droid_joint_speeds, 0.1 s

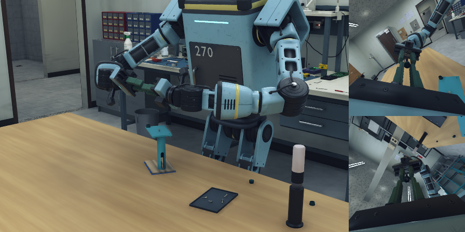R joints 54 38 -58 98 141 -42 -127, 441 -18 319, 0 100 0, -71 0 -71, 24. L joints 57 38 -61 96 -35 41 -131, 446 13 313, 0 -100 1, -71 0 -70, 16. Torso joints 511. Base. Camera 1469 1200 650, -67 -69 -27, -72 70 -1

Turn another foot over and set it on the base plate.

[0.02, -0.05, -0.02, -0.01, -0.04, 0.04, 0.03, 0.78, 0.00, 0.00, 0.00, 0.00, 0.00, 0.00, 0.00, 1.00, 0.000, 0.000, 0.000, 0.00]
